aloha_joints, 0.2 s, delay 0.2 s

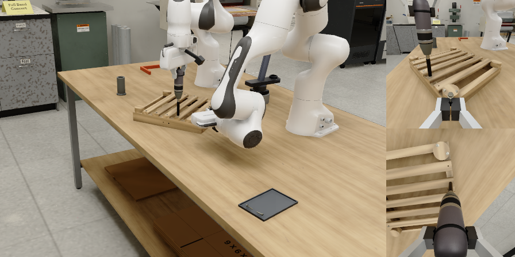R joints 31 25 18 102 -9 54 -64, 508 115 226, 0 1 -100, 89 45 0, 35. L joints -26 33 9 133 66 91 15, 460 272 120, -9 -100 0, -100 9 0, 2. Camera 1286 1488 658, -49 -79 -38, -86 52 3
[-0.453, 0.574, 0.154, 2.324, 1.150, 1.595, 0.265, 0.02, 0.534, 0.435, 0.314, 1.775, -0.156, 0.951, -1.121, 0.43]

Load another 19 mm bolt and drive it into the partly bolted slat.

[-0.453, 0.574, 0.155, 2.324, 1.150, 1.595, 0.265, 0.00, 0.532, 0.427, 0.317, 1.765, -0.152, 0.970, -1.124, 0.00]
